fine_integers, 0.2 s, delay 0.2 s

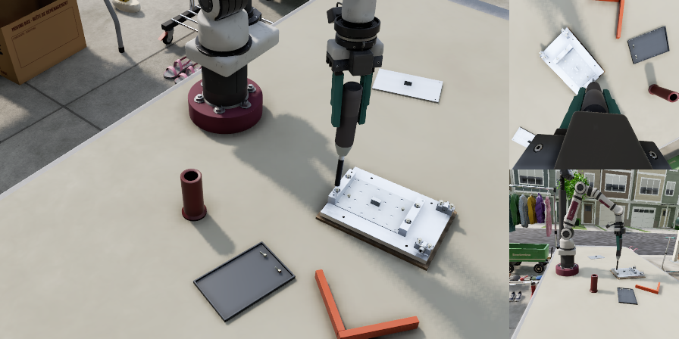R 358 -84 213, 11 -9 -99, -64 -77 0, 33. Camera 716 -785 821, -45 57 -69, 77 63 1
35784,-8429,21345,28996,-10549,2020,3310

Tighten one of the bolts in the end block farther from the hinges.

35809,-8482,21205,29024,-10539,2034,63
